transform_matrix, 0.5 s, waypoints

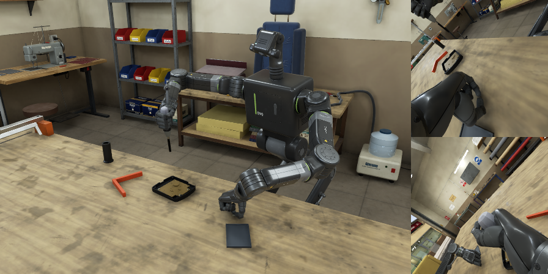R 548 -134 268, 6 100 0, 100 -6 0, 0, tips 35 64 103, 20 37 68, 5 36 69, -9 31 65, -21 30 63. L 577 226 -1, 0 -1 -100, 17 99 -1, 0, tips 18 -36 106, 19 -56 108, 6 -44 67, -10 -41 60, -22 -41 54. Base. Camera 1341 903 734, -63 -68 -39, -73 69 -2
right matrix: -0.001 0.998 0.056 0.548 0.003 -0.056 0.998 -0.134 1.000 0.001 -0.002 0.268; gripper: 0.000; thumb: 0.035 0.064 0.103; index: 0.020 0.037 0.068; middle: 0.005 0.036 0.069; ring: -0.009 0.031 0.065; little: -0.021 0.030 0.063
left matrix: -0.986 0.169 0.002 0.577 0.169 0.986 -0.006 0.226 -0.003 -0.006 -1.000 -0.001; gripper: 0.000; thumb: 0.018 -0.036 0.106; index: 0.019 -0.056 0.108; middle: 0.006 -0.044 0.067; ring: -0.010 -0.041 0.060; little: -0.022 -0.041 0.054
base: 0.000 0.000 0.000

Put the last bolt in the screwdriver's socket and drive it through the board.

right matrix: 0.001 0.998 0.056 0.548 0.010 -0.056 0.998 -0.134 1.000 -0.001 -0.010 0.268; thumb: 0.034 0.067 0.101; index: 0.021 0.046 0.057; middle: 0.005 0.044 0.060; ring: -0.011 0.043 0.053; little: -0.023 0.041 0.047
left matrix: -0.986 0.168 0.003 0.577 0.168 0.986 -0.006 0.226 -0.004 -0.005 -1.000 0.012; gripper: 0.003; thumb: 0.018 -0.034 0.106; index: 0.018 -0.060 0.108; middle: 0.006 -0.044 0.074; ring: -0.010 -0.041 0.066; little: -0.021 -0.039 0.059
